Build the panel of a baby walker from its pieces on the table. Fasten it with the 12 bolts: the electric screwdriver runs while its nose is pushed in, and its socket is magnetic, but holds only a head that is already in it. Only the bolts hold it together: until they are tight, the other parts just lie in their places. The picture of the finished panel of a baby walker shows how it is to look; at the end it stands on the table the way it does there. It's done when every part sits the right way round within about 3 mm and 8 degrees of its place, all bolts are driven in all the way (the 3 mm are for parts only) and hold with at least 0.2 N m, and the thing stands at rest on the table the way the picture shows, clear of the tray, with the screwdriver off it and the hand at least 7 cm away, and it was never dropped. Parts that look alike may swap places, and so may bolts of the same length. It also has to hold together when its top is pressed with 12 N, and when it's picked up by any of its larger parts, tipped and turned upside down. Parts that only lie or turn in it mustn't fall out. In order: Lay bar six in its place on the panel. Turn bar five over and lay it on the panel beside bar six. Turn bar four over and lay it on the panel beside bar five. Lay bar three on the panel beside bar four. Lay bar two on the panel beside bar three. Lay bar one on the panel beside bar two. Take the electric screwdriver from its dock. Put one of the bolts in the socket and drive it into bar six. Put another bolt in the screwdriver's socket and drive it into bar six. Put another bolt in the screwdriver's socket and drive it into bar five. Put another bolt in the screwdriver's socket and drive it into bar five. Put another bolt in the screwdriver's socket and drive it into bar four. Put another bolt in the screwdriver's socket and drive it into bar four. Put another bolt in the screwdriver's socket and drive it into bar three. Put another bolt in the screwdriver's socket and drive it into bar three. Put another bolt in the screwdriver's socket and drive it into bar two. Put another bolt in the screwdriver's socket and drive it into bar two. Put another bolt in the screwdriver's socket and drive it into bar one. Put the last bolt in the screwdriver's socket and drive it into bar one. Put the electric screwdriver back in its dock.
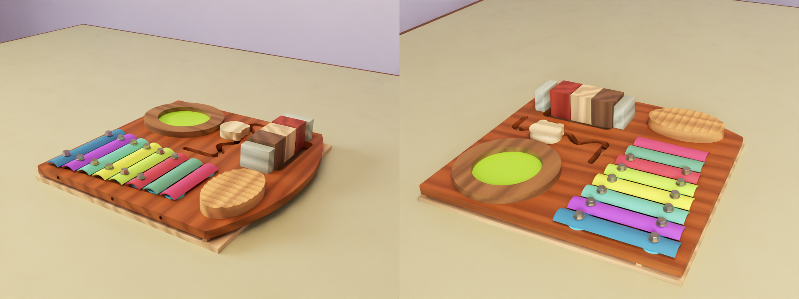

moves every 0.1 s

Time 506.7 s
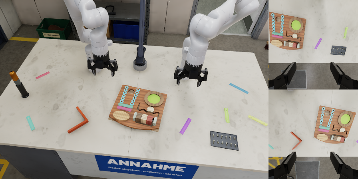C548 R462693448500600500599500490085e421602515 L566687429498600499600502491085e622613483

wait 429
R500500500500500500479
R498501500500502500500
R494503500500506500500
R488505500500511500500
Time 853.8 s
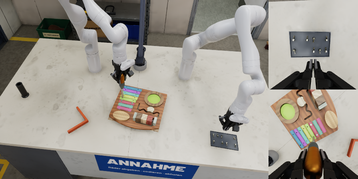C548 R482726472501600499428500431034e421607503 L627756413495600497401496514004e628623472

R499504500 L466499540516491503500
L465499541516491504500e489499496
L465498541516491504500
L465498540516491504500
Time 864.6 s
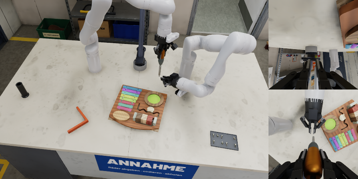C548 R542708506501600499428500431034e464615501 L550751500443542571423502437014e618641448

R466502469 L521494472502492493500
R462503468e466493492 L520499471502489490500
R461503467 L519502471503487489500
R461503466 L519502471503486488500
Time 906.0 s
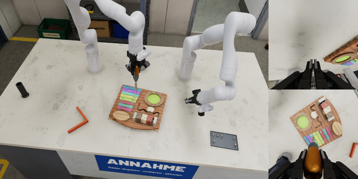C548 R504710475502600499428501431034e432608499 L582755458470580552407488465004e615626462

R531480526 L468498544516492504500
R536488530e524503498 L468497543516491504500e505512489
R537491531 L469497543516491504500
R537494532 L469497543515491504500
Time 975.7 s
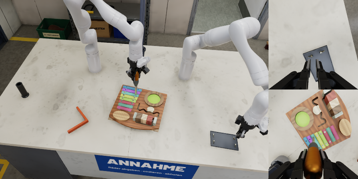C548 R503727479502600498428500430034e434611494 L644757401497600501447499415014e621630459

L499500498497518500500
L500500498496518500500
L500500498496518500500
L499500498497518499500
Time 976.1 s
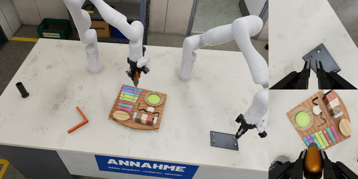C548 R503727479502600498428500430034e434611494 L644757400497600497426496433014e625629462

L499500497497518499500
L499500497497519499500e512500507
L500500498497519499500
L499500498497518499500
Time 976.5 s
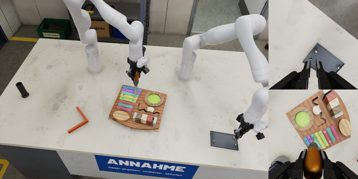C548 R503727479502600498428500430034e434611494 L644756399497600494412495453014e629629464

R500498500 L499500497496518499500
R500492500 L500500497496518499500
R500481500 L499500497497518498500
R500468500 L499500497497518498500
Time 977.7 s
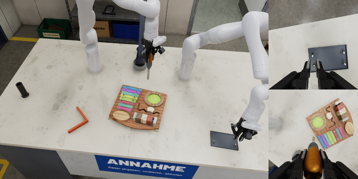C548 R525705495501600498428500431034e447610500 L642757395496598482404502527014e638629470

R541494530
R538494528
R529495522
R519496515e517506500
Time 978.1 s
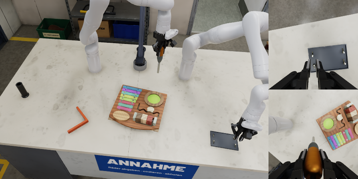C548 R541703507501600498428500430034e462614502 L642756395496598482404501527014e638629471

R509498507
hold
hold
R500499499
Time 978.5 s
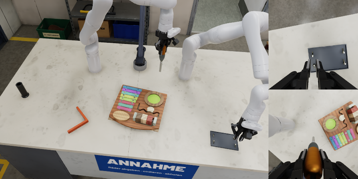C548 R543702509502600498428500430034e464615501 L642756395496598482404501527014e638629471

hold
hold
R500499500
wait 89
L500502498
L499507495
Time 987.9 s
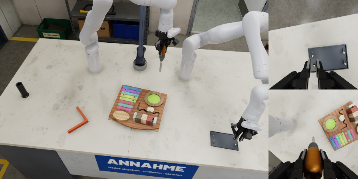C548 R543702509502600498428500430034e464615501 L642757395496598482404502527014e638629470

L497513491
L496518488
L497518487
L497515492
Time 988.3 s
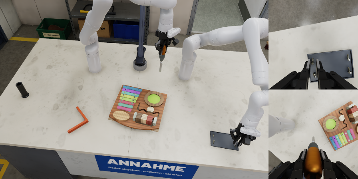C548 R543702509502600498428500430034e464615501 L641763390496598482404501527014e639635465

L499510496500500499500
L500508499
L500507500
hold
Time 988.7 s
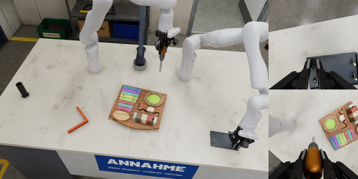C548 R543702509502600498428500430034e464615501 L641767389497598482404502527014e639637462

hold
L500500500500500500495
hold
hold
L499501500500500500504
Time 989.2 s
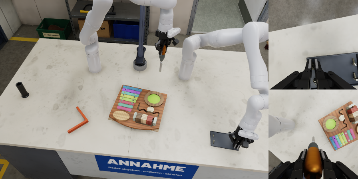C548 R543702509502600498428500430034e464615501 L641767389497598482404502527007e638637462

hold
L500500500
hold
L501500500
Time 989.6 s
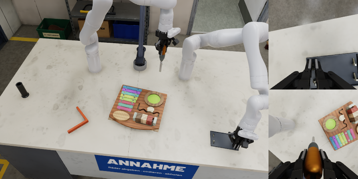C548 R543702509502600498428500430034e464615501 L641767390497598482404502527007e638637462

L500502500
L500503500
L500504501
L500503501
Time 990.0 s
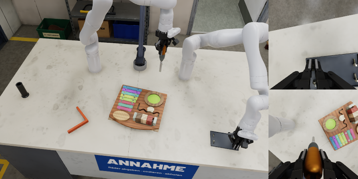C548 R543702509502600498428500430034e464615501 L641768389497598482404502527007e638637462

hold
hold
L501502501500500500493
hold
hold
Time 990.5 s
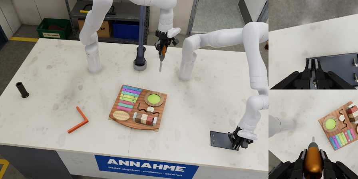C548 R543702509502600498428500430034e464615501 L641768389497598482404502527004e639637462

hold
hold
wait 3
L499499500
L499494500
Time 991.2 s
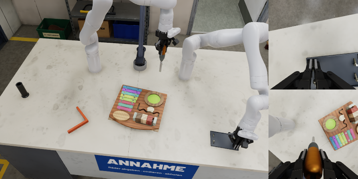C548 R543702509502600498428500430034e464615501 L641768390497598482404502527004e639637462

L499486500
L500475499
L500474500
L500479500
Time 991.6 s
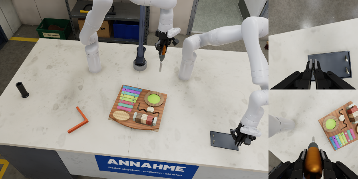C548 R543702509502600498428500430034e464615501 L641759390497598482404502527004e637633465

L500487500
hold
hold
hold
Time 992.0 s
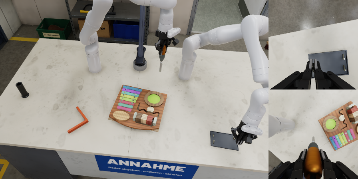C548 R543702509502600498428500430034e464615501 L641756390497598482404502527004e636631467

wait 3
L499500501
L496500505502499501500
L491499510504498501500
L484499519507496501500
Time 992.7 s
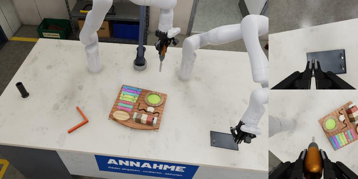C548 R543702509502600498428500430034e464615501 L639757392496599485403500526004e636631467

L477499528510494502500
L472499536513492502500
L469499540514491502500
L467499542515491503500
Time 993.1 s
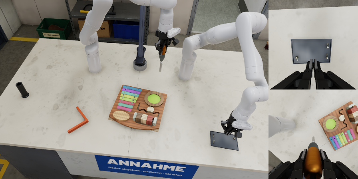C548 R543702509502600498428500430034e464615501 L628756406494600500401494515004e628627466

L468498542515491503500
L466498542515492503500
L466498542515492503500
L467499542516491503500
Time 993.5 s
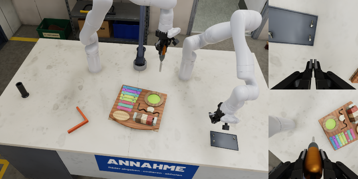C548 R543702509502600498428500430034e464615501 L614756423489597520401488500004e622625466

L467499541516491503500
L466498540515491503500
L466498541515491503500e497503496
L466498542515491504500
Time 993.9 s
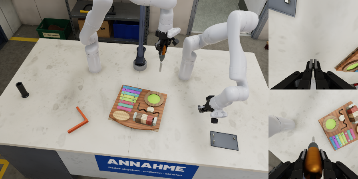C548 R543702509502600498428500430034e464615501 L600755440481590538402486484004e618625464

L466498542515491504500
L466498541515492503500
L466498541515492503500
L467499541515491504500
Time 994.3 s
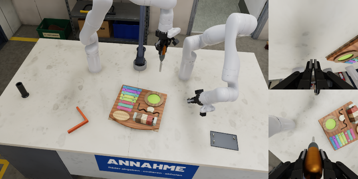C548 R543702509502600498428500430034e464615501 L585754458471579554406487469004e616627461

L468499541514490504500
L467499540514491503500
L467499540515491503500
L467498541515491503500
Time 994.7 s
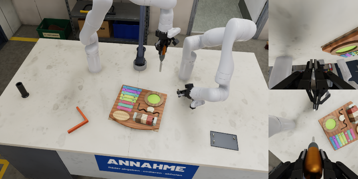C548 R543702509502600498428500430034e464615501 L571754475460565565412491454004e616631456

L467498541514491503500
L467498540514491503500
L467498539514491504500
L469497537512492503500
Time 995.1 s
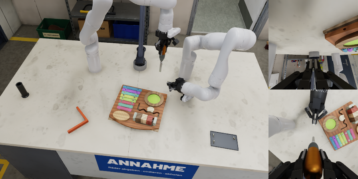C548 R543702509502600498428500430034e464615501 L557754492449548571418499442004e617639450

L473498534508494502500
L480499525504497501500
L487500515
L495500506
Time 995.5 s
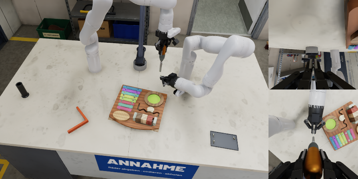C548 R543702509502600498428500430034e464615501 L548753503444541572422502438004e616644445

hold
hold
hold
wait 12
R501501499
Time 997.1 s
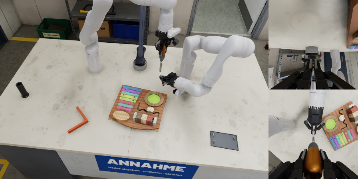C548 R543702509502600498428500430034e464615501 L547753504444541572422502438004e616644446

R502506498
R502511498
R502512498
R502510498
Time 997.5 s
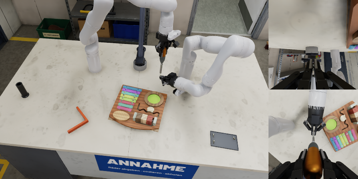C548 R544706508502600498428500431034e465616500 L547753504444541572422502438004e616644446

R501507499
R500504500
R500503500
R500503499
